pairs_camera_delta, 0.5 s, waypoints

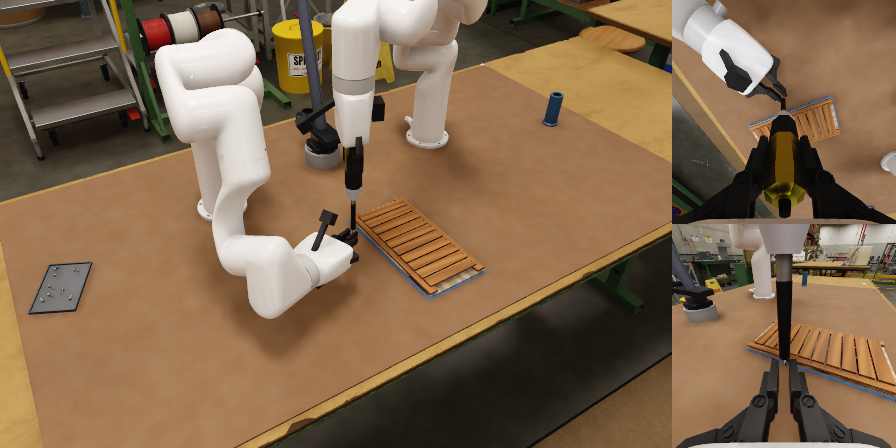R 22 35 1224, 56 -38 74, 83 36 -44, 11. L 33 -132 1113, 1 77 64, -17 -63 76, 33. Camera 900, -1 -77 -64

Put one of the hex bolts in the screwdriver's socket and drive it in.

R: position x=-15 y=+15 z=-17 rotation rx=+0.0 ry=+0.0 rz=+0.1 | L: position x=+0 y=-1 z=-1 grip=-33
